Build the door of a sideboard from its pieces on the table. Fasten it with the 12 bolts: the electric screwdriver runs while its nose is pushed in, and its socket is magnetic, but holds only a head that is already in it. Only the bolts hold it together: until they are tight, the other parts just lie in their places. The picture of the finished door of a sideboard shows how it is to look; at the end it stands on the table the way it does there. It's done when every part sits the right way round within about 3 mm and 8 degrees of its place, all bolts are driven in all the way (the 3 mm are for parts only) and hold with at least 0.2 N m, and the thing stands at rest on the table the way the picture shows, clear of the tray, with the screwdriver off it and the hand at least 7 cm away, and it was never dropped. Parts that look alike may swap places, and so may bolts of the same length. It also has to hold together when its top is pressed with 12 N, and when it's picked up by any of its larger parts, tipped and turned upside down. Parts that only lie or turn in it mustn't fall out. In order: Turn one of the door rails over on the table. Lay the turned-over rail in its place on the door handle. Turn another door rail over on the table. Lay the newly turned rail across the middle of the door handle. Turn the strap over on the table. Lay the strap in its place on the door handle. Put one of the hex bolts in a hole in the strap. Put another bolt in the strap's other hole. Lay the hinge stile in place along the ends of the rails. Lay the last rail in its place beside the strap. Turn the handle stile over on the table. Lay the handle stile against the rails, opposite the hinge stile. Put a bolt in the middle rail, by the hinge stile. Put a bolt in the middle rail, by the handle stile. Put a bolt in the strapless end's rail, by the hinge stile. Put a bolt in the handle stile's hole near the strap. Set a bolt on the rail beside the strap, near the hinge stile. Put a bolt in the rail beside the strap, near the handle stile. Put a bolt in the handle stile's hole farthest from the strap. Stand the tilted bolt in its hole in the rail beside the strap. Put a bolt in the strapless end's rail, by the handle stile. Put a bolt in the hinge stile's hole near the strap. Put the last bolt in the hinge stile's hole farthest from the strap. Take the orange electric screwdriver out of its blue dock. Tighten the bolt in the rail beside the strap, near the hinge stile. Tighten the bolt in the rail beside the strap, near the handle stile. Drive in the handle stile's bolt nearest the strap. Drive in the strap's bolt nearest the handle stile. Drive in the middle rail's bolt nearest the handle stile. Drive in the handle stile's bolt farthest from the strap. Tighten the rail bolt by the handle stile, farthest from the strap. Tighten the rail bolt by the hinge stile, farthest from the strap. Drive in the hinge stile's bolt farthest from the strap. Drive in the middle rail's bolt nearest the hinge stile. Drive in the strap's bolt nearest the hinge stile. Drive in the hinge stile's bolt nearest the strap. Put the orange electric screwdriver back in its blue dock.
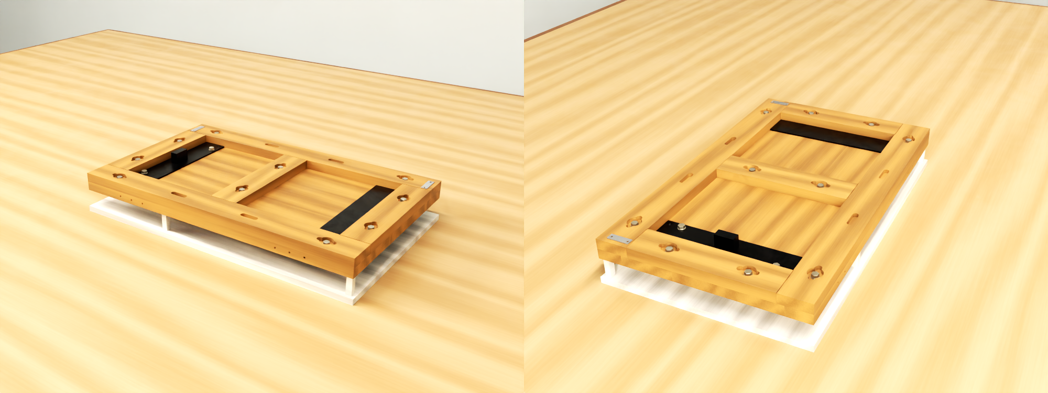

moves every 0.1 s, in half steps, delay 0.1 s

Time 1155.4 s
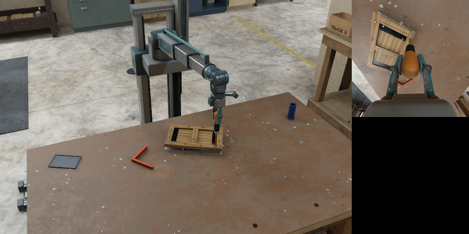C535 R543753605500600499534499406034e534699628

R500512500
R500514500
R500514500
R502514499
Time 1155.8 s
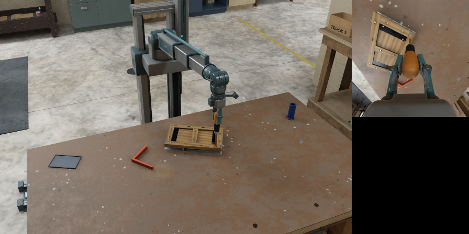C535 R543754605500600499534499406034e534700628

hold
hold
hold
R501508502
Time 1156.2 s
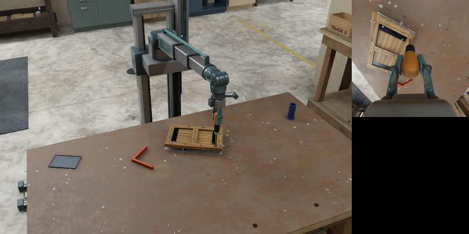C535 R543754605500600499534499406034e534701628

hold
hold
R500508500
hold
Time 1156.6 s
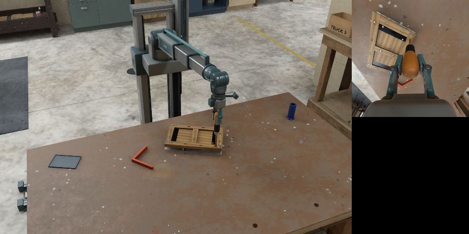C535 R543754605500600499534499406034e534701628

hold
R500510500
hold
hold
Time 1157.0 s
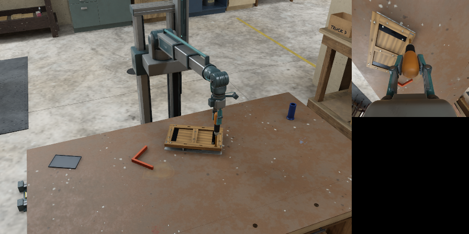C535 R543754605500600499534499406034e534701628

hold
hold
hold
hold
